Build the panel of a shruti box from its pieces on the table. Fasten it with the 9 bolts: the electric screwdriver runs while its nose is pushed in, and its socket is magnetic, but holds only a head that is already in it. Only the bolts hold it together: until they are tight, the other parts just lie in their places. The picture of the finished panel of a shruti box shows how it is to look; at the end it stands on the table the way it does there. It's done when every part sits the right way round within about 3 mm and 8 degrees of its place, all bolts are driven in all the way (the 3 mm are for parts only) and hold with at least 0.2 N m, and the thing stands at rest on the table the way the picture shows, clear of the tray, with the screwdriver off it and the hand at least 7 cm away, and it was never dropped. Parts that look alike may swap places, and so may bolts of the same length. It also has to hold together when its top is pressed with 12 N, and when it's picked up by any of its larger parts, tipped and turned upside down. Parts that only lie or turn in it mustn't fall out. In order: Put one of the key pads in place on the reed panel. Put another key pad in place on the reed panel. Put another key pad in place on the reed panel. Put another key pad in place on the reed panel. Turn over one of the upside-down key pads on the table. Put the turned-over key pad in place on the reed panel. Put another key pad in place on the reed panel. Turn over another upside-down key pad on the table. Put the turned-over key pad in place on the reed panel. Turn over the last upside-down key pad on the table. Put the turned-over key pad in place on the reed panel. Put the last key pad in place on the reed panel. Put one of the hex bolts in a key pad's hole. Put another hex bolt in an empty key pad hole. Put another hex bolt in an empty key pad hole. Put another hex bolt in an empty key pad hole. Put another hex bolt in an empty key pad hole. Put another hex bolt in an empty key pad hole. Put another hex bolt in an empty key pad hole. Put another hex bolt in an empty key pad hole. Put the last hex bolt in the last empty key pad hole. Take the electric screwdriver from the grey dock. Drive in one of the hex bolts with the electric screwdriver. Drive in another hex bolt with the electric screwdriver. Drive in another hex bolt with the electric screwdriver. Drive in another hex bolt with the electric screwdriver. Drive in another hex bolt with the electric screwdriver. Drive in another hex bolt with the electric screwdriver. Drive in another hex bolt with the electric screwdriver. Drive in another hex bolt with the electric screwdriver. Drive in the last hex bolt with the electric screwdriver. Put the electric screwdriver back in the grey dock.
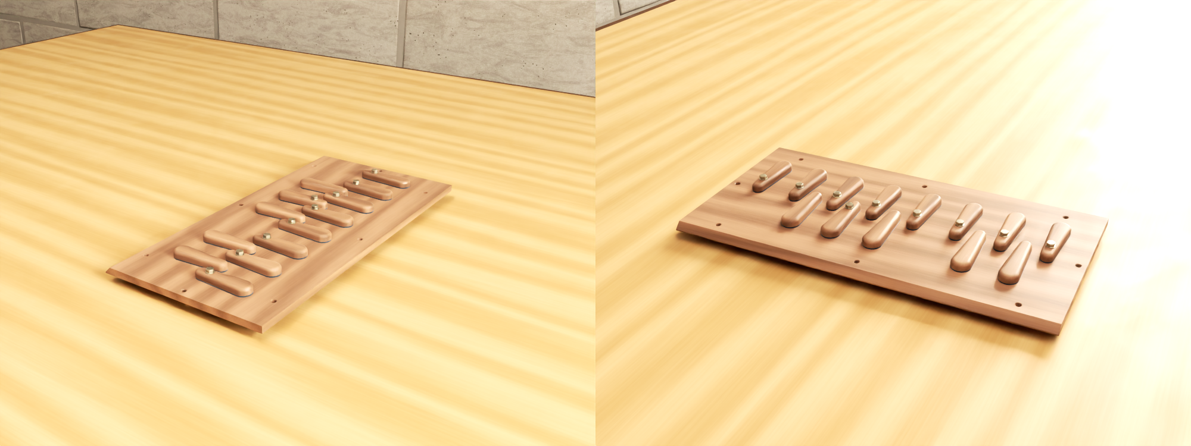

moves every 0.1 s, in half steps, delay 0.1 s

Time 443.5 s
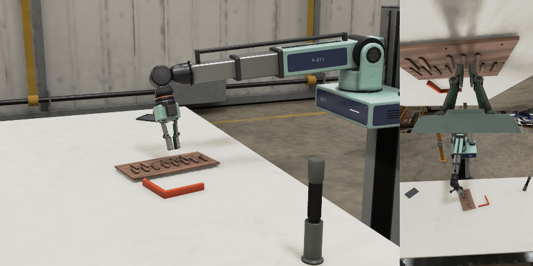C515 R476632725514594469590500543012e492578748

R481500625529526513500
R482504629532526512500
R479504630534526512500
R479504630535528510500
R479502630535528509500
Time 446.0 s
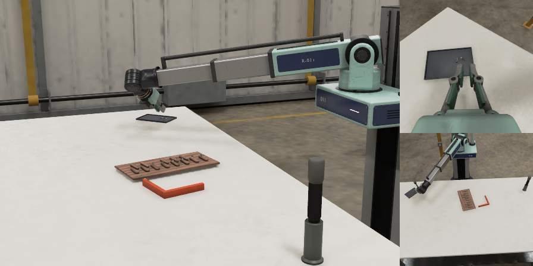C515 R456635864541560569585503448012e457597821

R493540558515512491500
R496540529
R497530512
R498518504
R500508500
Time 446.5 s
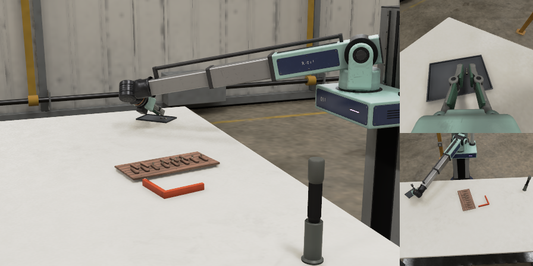C515 R455642872547554570582503443012e452607827

hold
hold
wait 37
R502504501500502500500
R503508503500504500500
R502512505
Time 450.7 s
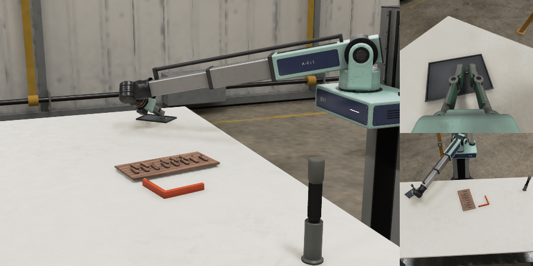C515 R455643872547554570582503443012e452608828

R502514505
R501514503500502500500
R500512500
R500508500
hold
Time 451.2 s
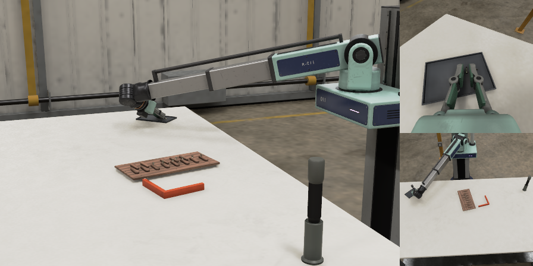C515 R455645873548554569581503441012e452610828

R500500500
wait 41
R500500500500500500497
hold
R500500500500500500497
hold
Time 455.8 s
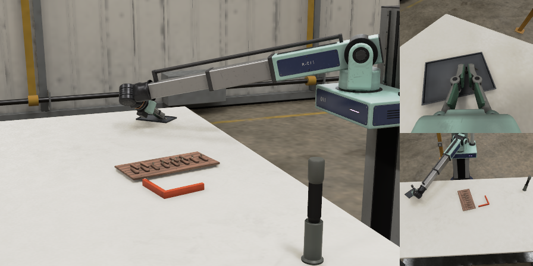C515 R455645873548554569581503441008e452610829

R500500500500500500492
hold
hold
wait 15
R500498500
R500486500
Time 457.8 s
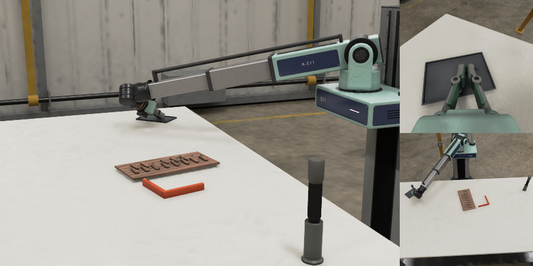C515 R455645873548554569581503441006e452610829

R501470498
R500452480497496503500
R496442459491490505500
R493452425485484509500
R491470398480478511500
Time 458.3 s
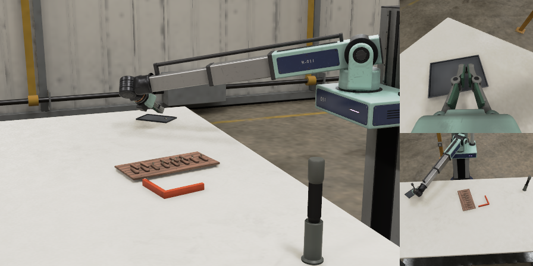C515 R455636867543558569584502445006e454599823

R490488381477474514500
R491496374475474513500
R490500372472472514500
R490500372473472512500
R492500372471472512500
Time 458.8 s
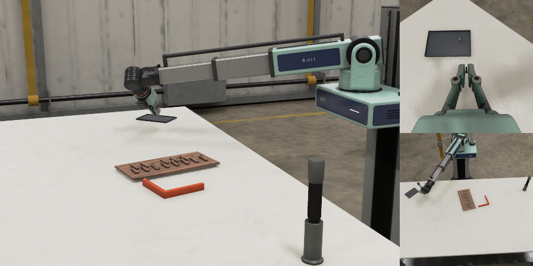C515 R453634839523574563593503463006e464590801

R490500372470474509500
R489500369470472509500
R488498371471472507500
R490498372472472505500
R492500372470472504500
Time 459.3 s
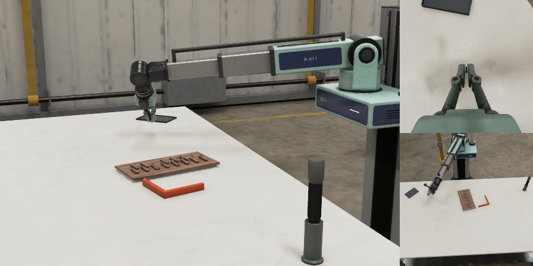C515 R451633811507587549598502482006e472583783

R492500372469474502500
R492498372469474502500
R490498370469472502500
R491498368470472500500
R493500369468472497500
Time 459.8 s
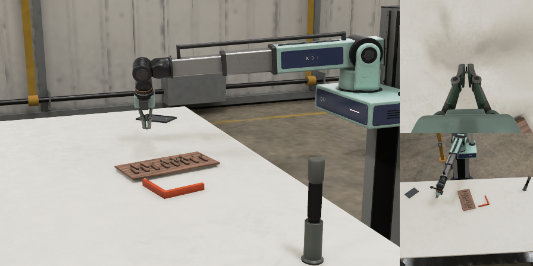C515 R449633783497596529600502503006e475578769

R492500371469472496500
R492500371469472496500
R490498370469472496500
R490498370470474494500
R490498370471474492500
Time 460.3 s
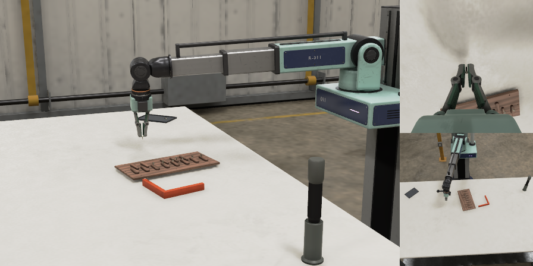C515 R448632754497600506597501523006e474576755

R491498368472472490500
R493498369472472490500
R493498369471472487500
R494498371471472487500
R494496371471472486500
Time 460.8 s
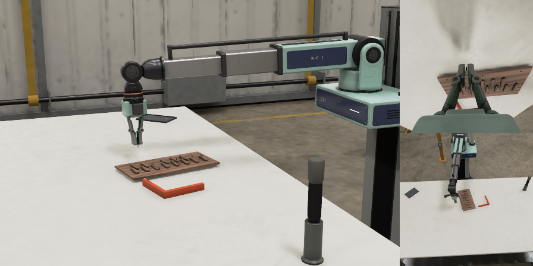C515 R446632726506599485590501543006e467576740

R493496373474472485500
R493496375475474483500
R493498379477474483500
R494510402480480487500
R497524431487486490500
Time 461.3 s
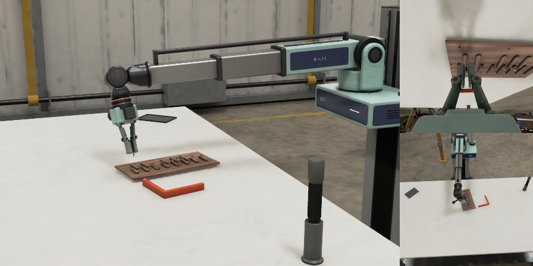C515 R445632700522593471580500560006e456578723

R499530462492492494500
R499526482
R501516494
hold
hold
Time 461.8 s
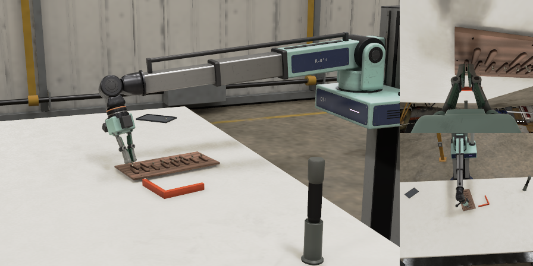C515 R445636695525591468578500562006e454584720

hold
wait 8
R500504500
R501508498
R501510498
R499510497
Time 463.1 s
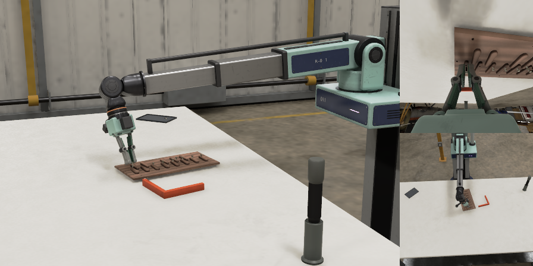C515 R445637695525591468578500562006e454584720

hold
R500506500
R500506500
R500506500
R500506500
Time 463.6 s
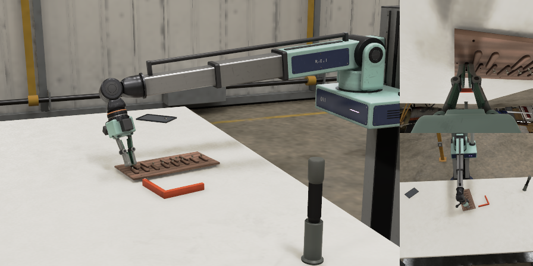C515 R445639694525591468578500562006e454586720

hold
hold
hold
hold
hold
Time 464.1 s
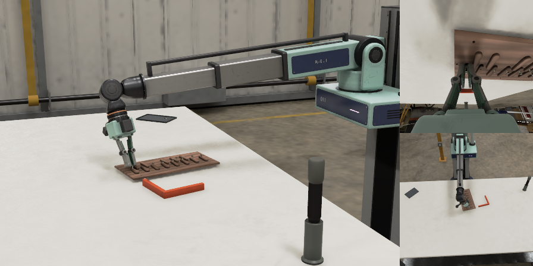C515 R445639694525591468578500562006e454586720

hold
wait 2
R500500500500500500506
hold
R500500500500500500514
R500500500500500500506
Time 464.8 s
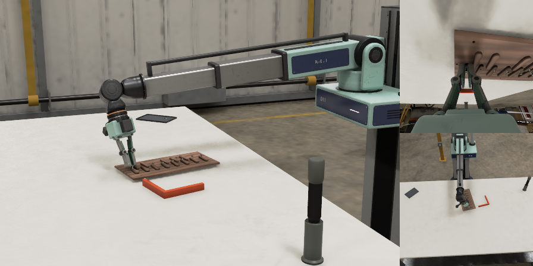C515 R445639694525591468578500562011e454586720

hold
hold
hold
hold
hold
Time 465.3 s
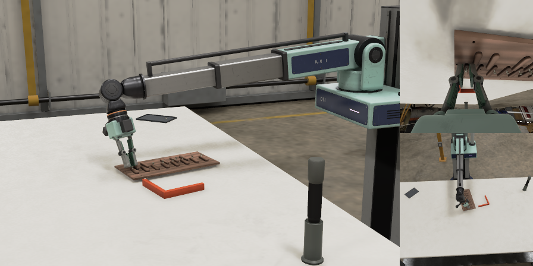C515 R445639694525591468578500562012e454586720

hold
hold
hold
hold
hold
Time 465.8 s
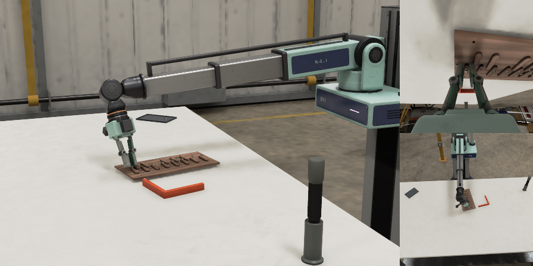C515 R445639694525591468578500562012e454586720

hold
hold
hold
hold
hold
R500492500
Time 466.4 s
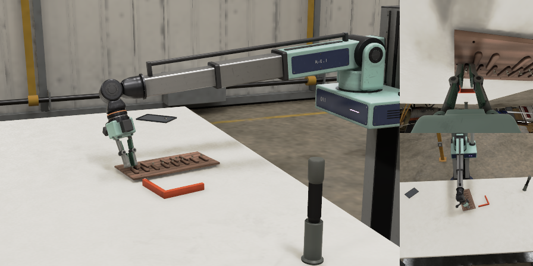C515 R445639694525591468578500562012e454586720

R500478500
R501464518504510502500
R504460547507526505500
R507468581510544507500
R508482608514558508500
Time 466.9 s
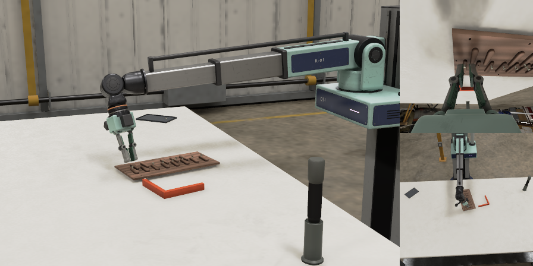C515 R445633699521593468583500555012e458580726

R510496624518566508500
R510500630521570507500
R511500631522572505500
R512500629521572502500
R512502629522572501500
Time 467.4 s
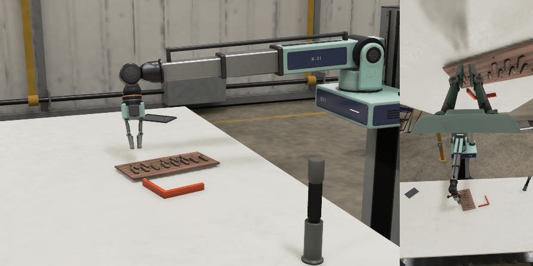C515 R447632726502597476600500508012e471577746

R512502629522570499500
R512502629521570496500
R511502631522570494500
R513502632521572492500
R513502632520572489500
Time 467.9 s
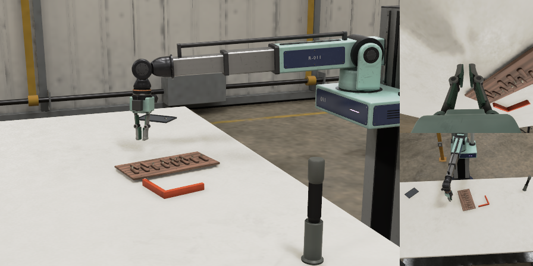C515 R449633755495600493590501456012e476576763

R513502632518572488500
R512502629517570486500
R513502632513570484500
R515500633512572481500
R516500631510572481500
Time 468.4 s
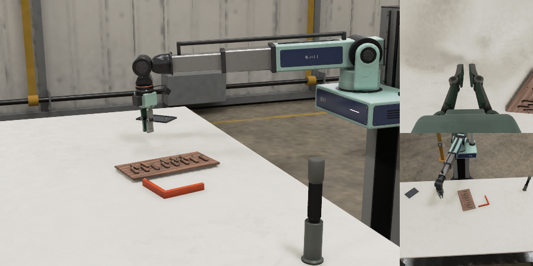C515 R452633784505600505554501416012e473577784

R517500629509572480500
R515502628507570479500
R514502630505570478500
R512502629502570479500
R515502628501570478500
